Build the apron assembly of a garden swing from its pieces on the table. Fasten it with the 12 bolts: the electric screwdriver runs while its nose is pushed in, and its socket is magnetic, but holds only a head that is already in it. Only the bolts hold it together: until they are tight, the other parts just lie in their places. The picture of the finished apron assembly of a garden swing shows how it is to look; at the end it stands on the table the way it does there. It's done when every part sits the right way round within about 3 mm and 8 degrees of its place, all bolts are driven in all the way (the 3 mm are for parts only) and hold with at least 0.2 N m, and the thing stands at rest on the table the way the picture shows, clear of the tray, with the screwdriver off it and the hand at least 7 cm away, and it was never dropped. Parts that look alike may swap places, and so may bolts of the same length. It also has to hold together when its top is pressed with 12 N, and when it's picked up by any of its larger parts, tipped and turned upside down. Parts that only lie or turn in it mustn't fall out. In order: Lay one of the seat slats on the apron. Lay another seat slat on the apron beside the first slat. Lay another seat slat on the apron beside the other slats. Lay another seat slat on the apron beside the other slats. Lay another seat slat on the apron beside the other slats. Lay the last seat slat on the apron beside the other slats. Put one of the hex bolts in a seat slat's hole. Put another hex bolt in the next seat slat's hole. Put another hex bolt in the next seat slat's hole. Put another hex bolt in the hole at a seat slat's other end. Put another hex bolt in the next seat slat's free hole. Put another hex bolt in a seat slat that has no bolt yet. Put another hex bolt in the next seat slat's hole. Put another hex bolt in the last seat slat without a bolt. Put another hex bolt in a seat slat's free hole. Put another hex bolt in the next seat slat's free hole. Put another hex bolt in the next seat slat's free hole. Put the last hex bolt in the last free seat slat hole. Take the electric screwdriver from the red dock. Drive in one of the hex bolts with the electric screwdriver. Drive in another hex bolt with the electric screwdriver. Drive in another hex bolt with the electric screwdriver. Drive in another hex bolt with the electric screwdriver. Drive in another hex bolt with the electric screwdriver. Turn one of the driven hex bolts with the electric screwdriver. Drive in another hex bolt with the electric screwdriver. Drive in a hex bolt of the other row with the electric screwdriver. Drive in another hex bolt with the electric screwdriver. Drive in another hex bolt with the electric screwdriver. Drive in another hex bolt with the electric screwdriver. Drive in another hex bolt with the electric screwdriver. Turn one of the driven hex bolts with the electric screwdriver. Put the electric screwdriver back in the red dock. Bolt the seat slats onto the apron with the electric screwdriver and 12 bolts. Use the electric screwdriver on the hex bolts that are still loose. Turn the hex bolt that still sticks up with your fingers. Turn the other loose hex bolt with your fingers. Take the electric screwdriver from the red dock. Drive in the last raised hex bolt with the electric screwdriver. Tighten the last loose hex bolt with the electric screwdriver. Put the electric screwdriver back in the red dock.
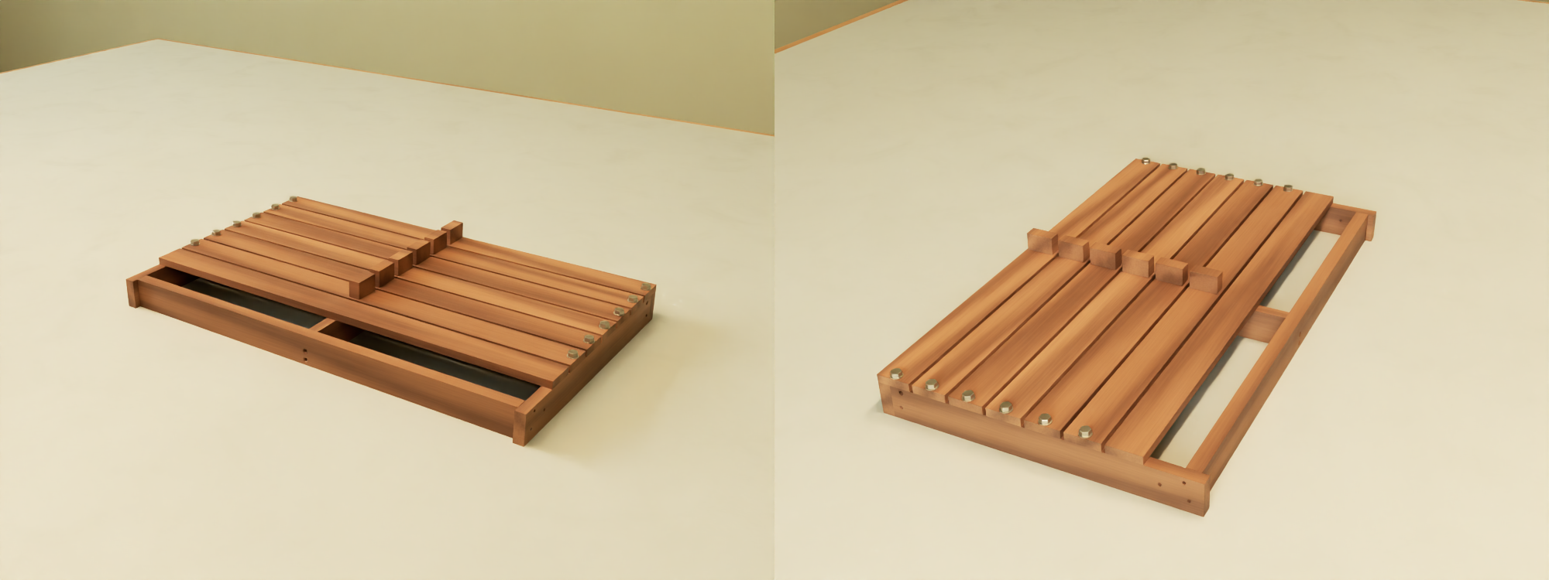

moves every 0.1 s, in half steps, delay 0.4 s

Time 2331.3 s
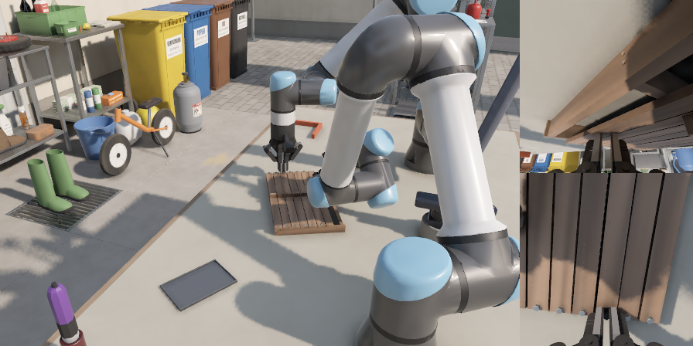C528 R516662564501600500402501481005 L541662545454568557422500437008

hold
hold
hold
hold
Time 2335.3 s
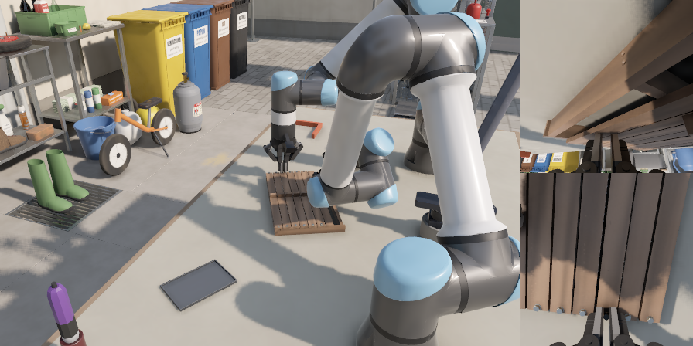C528 R516662564500600500402500481005 L541662545454568557422500437008

hold
hold
hold
hold
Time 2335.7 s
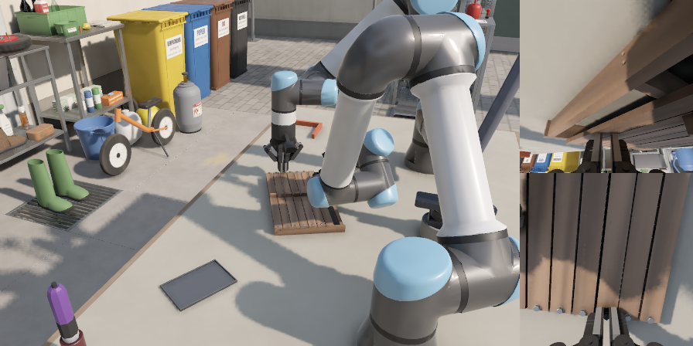C528 R516662564500600500402500481005 L541662545454568557422500437008

hold
hold
hold
hold
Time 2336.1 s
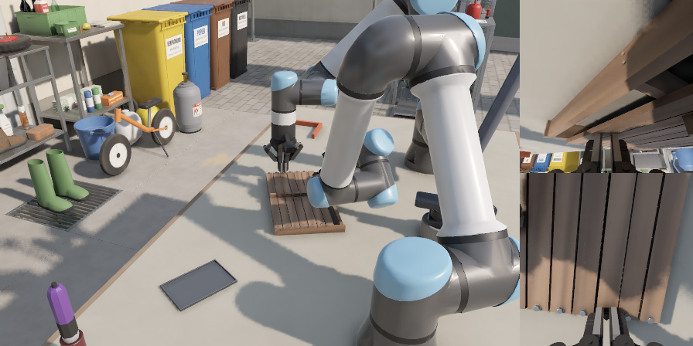C528 R516662564500600500402500481005 L541662545454568557422500437008

hold
hold
hold
hold
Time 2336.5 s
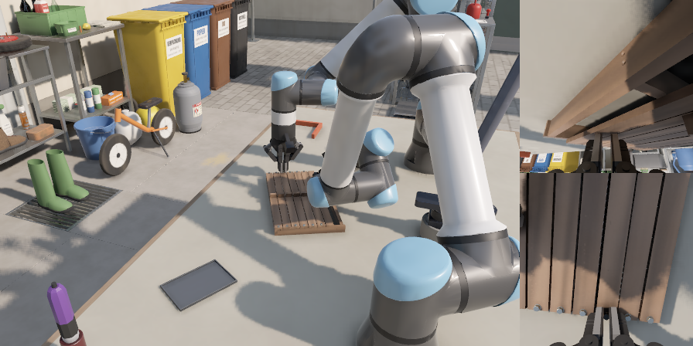C528 R516662564500600500402500481005 L541662545454568557422500437008

hold
hold
hold
hold
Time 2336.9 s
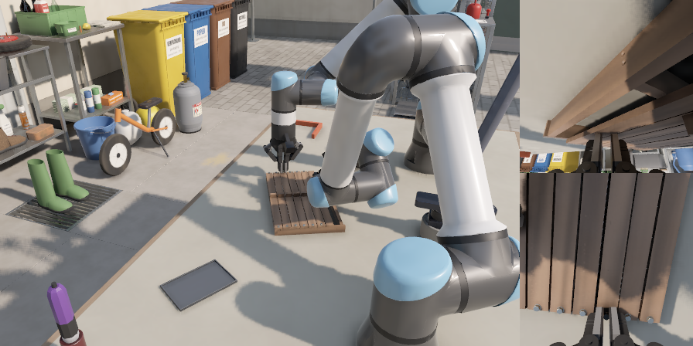C528 R516662564500600500402500481005 L541662545454568557422500437008

hold
R506504503
hold
hold
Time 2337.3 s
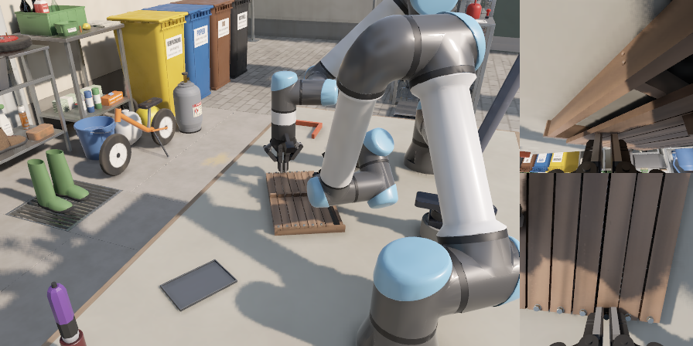C528 R516662564500600500402500481005 L541662545454568557422500437008

R507504505
hold
hold
hold
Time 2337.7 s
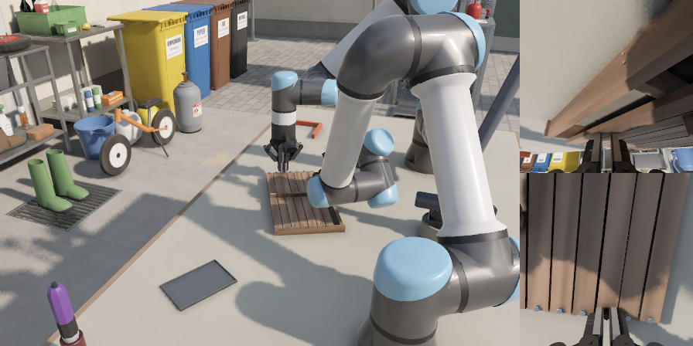C528 R516662564500600499402500481006 L541662545454568557422500437008

hold
hold
hold
hold
